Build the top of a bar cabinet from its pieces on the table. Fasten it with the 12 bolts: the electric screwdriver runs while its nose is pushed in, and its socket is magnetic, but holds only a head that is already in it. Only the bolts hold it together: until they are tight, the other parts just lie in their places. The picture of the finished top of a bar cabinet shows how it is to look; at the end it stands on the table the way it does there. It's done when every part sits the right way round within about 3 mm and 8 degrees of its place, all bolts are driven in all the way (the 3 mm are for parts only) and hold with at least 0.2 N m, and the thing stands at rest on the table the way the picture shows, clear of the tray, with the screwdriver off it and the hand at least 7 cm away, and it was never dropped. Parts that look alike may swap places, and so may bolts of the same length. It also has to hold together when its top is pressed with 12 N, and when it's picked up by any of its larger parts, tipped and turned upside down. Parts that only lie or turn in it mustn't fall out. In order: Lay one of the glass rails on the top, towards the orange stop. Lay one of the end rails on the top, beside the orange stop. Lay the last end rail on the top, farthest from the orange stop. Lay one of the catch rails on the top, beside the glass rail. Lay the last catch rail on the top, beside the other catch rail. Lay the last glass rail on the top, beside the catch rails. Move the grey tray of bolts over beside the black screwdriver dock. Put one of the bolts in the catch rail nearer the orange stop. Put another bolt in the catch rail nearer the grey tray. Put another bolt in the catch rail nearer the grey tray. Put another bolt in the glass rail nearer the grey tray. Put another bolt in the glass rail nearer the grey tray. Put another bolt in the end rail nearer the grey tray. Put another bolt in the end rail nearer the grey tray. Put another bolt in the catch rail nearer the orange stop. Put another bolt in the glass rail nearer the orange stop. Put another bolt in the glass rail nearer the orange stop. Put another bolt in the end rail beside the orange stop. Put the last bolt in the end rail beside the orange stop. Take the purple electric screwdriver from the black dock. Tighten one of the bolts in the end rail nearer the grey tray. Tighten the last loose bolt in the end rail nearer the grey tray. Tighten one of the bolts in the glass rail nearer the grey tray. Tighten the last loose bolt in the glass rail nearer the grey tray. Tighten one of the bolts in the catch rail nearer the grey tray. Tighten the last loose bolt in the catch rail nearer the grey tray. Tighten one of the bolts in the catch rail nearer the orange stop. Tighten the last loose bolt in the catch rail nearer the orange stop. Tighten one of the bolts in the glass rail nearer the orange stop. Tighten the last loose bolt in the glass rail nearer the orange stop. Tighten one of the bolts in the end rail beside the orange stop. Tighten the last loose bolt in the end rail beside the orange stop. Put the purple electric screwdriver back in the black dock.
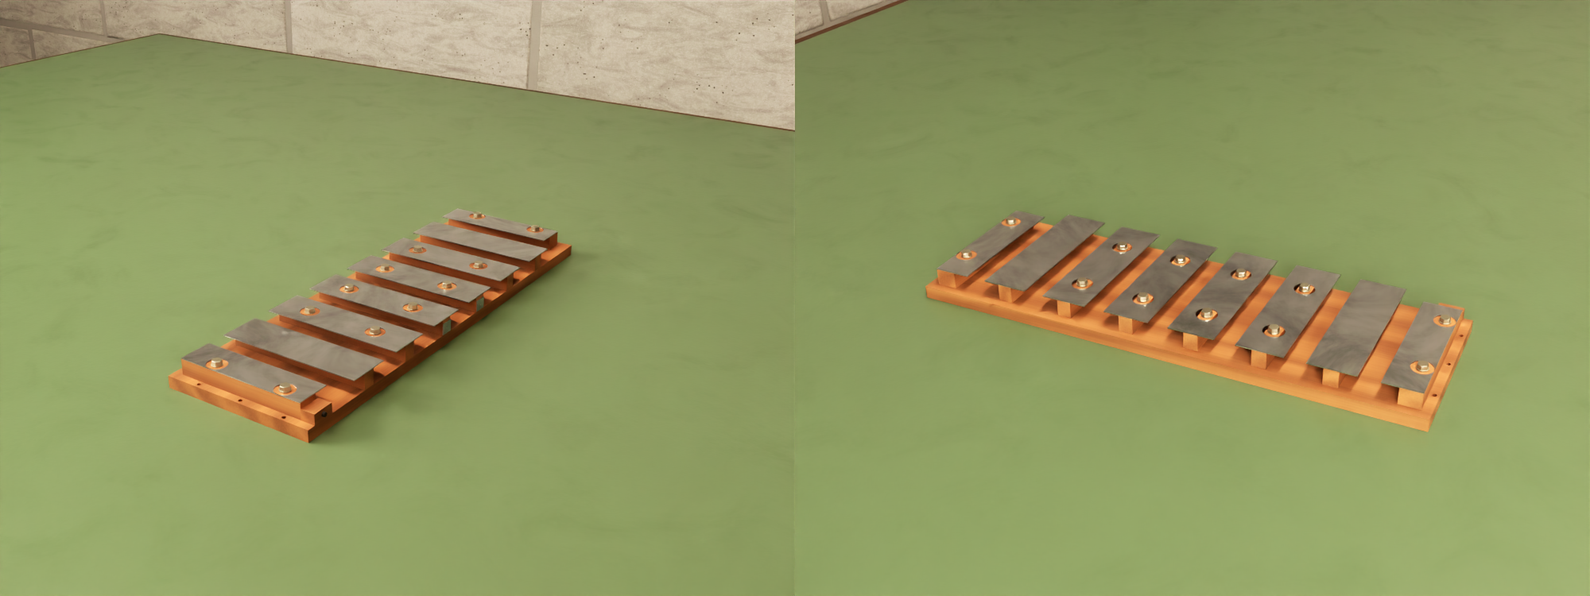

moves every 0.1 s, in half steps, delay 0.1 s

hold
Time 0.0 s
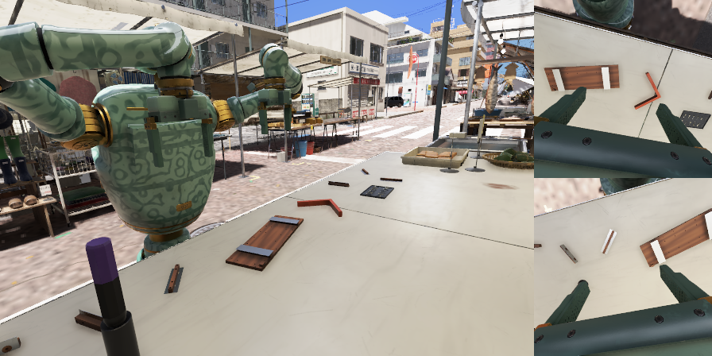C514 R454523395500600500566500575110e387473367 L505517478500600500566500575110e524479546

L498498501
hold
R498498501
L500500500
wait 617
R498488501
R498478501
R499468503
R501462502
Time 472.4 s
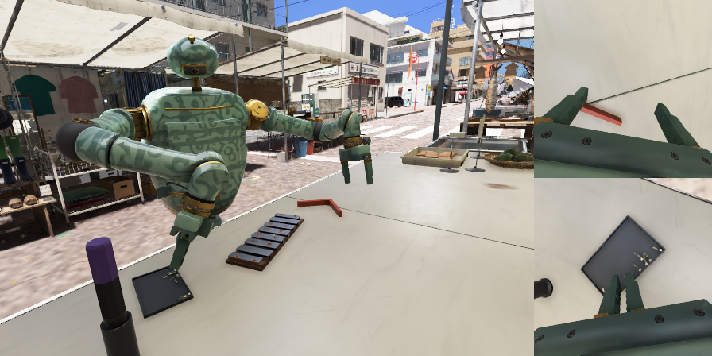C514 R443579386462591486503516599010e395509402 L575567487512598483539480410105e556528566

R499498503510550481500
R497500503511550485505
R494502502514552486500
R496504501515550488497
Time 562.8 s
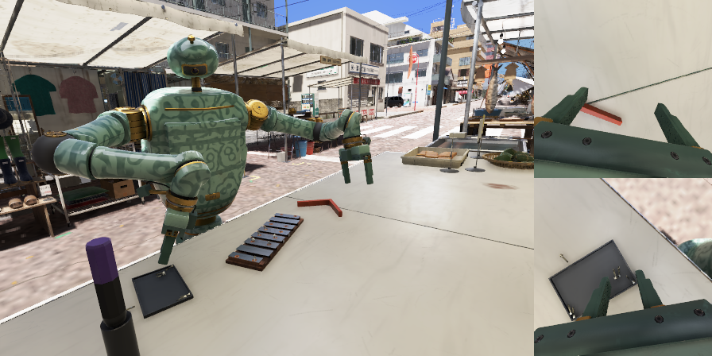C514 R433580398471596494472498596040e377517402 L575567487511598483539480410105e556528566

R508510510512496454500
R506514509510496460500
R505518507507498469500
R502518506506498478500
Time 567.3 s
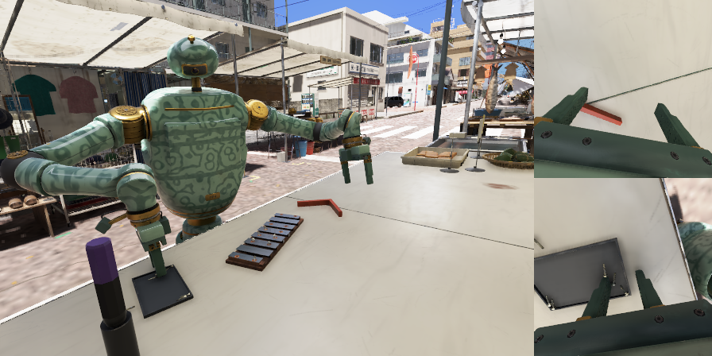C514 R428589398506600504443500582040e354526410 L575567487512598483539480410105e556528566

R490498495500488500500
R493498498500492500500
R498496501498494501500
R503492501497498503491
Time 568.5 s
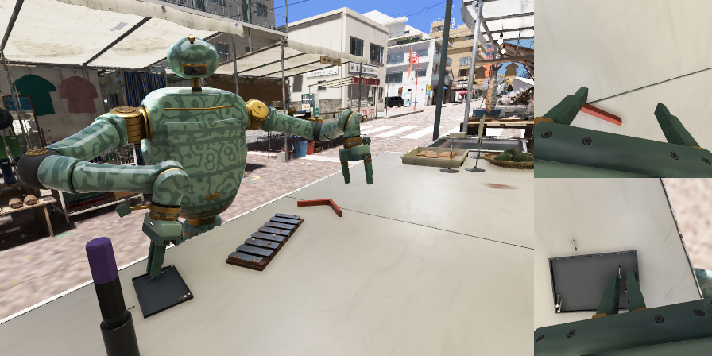C514 R427586391470591473434500575013e374523403 L575567487512598483539480410105e556528566

R496496495469500536500
R497498497470500533500
R497496497474500527500
R499496496481500523500e560472500
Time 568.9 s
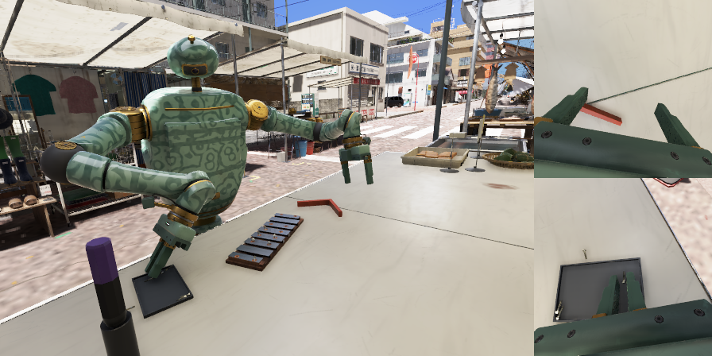C514 R426586390450575456434500575013e386521402 L575567487512598483539480410105e556528566

R499496498488500513500
hold
hold
hold
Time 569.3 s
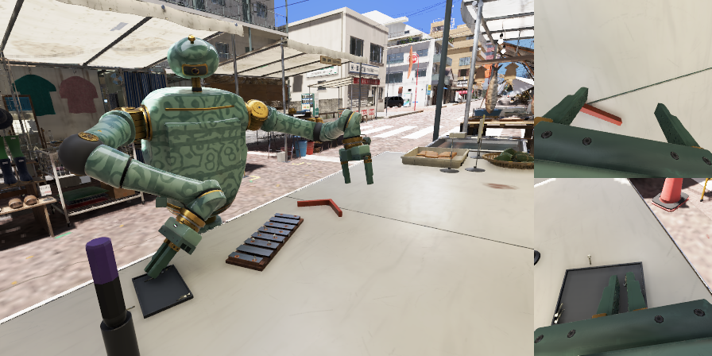C514 R426585389443564449434501575013e395517402 L575567487512598483539480410105e556528566

hold
hold
R498500501
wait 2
R501498502500502500500
R499500503500512500500
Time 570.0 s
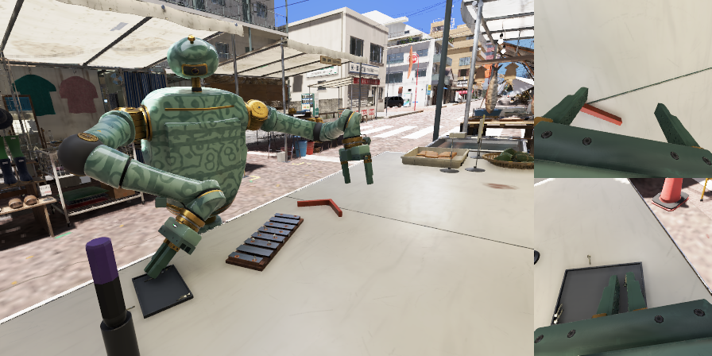C514 R426585389443564449434501575013e395517402 L575567487512598483539480410105e556528566

R497500503500524500500
R497502503501526502500
R499504503502518499500
R498506501502508499500
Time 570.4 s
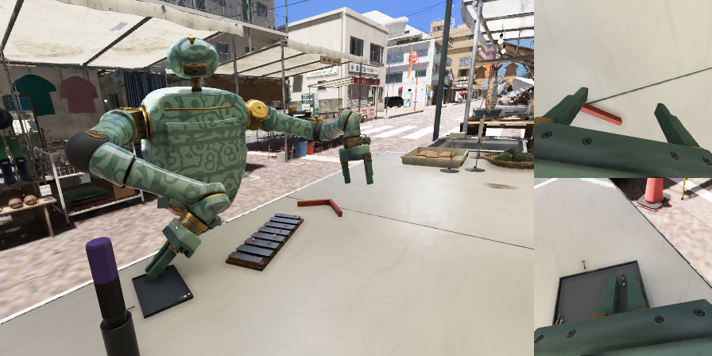C514 R426586390435565460447500585013e399516403 L575567487512598483539480410105e556528566

R497506499500502500500
R500506500
R500506500
R500508500
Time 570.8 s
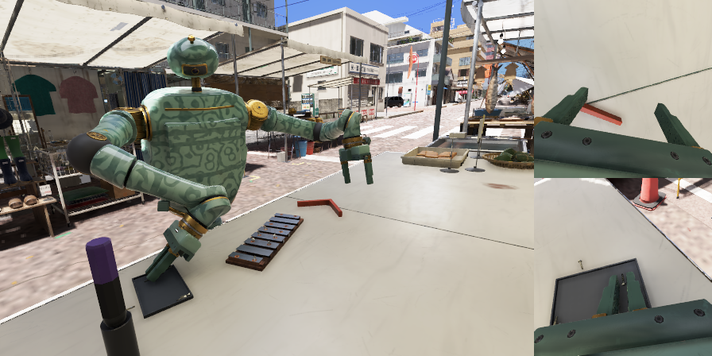C514 R426588389435564460448500586013e399517403 L575567487512598483539480410105e556528566

R498500501
hold
hold
hold
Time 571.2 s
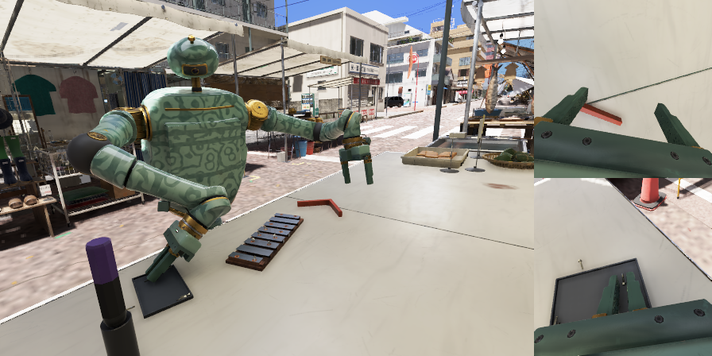C514 R425588389435564460448500585013e399517403 L575567487512598483539480410105e556528566

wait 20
R500500500500500500487
hold
hold
hold
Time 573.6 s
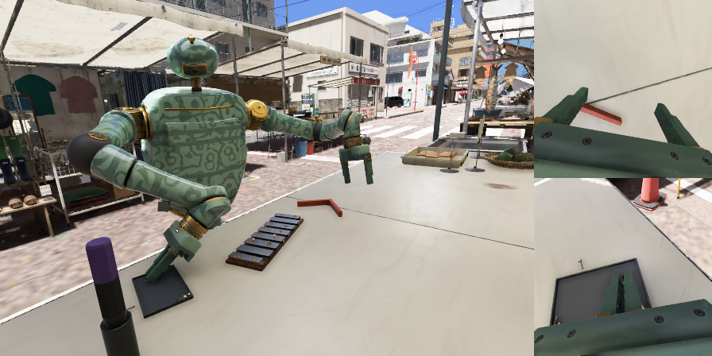C514 R426587389435564460448500585006e399517403 L575567487512598483539480410105e556528566

R498496501
R498490501
R503482501501500497500
R508472503504500494500
R517468506510500487500
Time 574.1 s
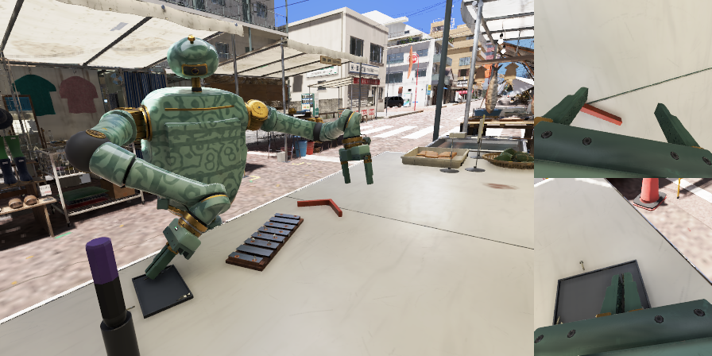C514 R426585390436566461448500585006e398514402 L575567487512598483539480410105e556528566

R530466510517500478500
R543470515525498471500
R554476517530498462500
R561482519531498458500
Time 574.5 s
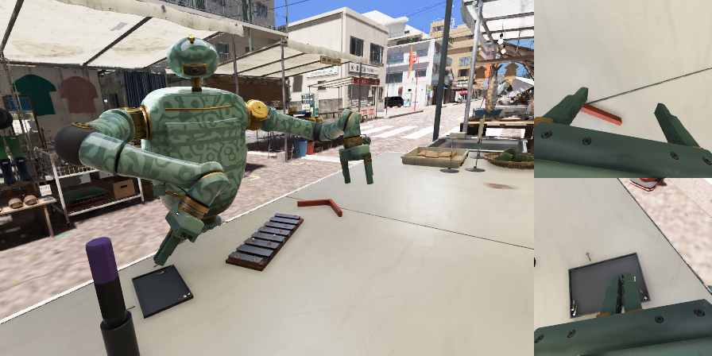C514 R432578392447579469447497585006e394511402 L575567487512598483539480410105e556528566

R562488521533496457500
R563490523534496455500e469538504
R562492521533498453500
R561496519531498453500
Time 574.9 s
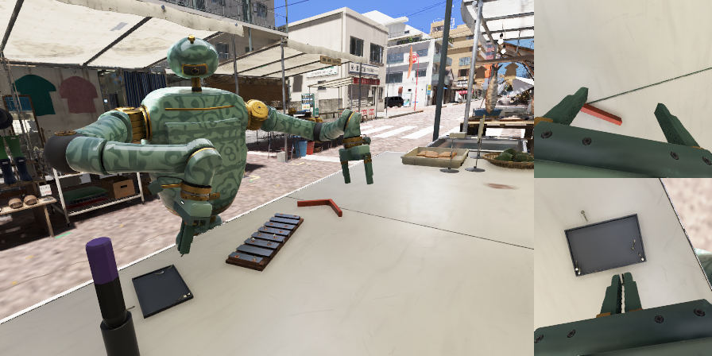C514 R446575396477597491444494582006e387517402 L575567487512598483539480410105e556528566

R562500521531496453500
R562504521531496453500
R562506521530496452500
R559510518527498455500
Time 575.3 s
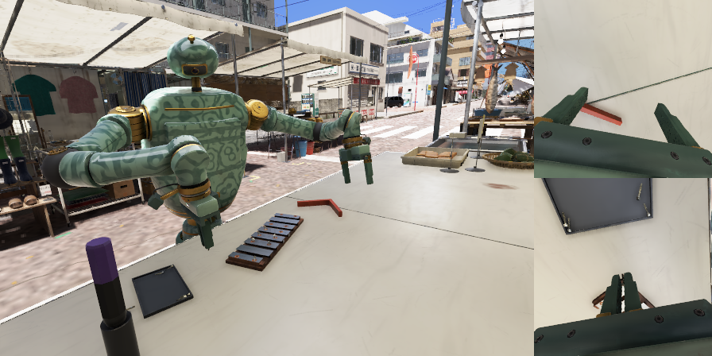C514 R460575400511598514440495580006e383526404 L575567487512598483539480410105e556528566

R551516514523498461500
R539520512518498469500
R525520509511500479500
R513518506506502489500
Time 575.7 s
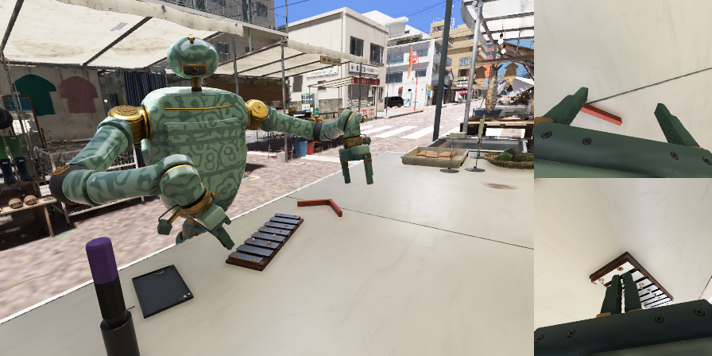C514 R471578403538587532437499578006e382536407 L575567487512598483539480410105e556528566

R503514503504500494500
R501508502
hold
hold
